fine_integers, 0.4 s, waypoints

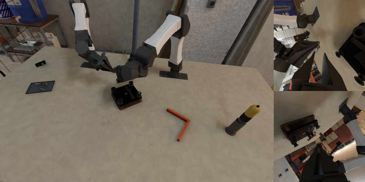R 254 -73 130, 9 90 -43, -84 30 45, 3. L 284 -21 151, -30 -83 -48, 49 30 -82, 25. Camera 841 160 618, -68 -11 -73, -17 99 1
25446,-7318,12966,-10324,20070,11987,345,28378,-2119,15124,9364,25210,-16032,2549

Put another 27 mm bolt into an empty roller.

25325,-7295,12903,-10349,20074,12014,0,26575,-4316,13682,9418,25109,-16050,2545
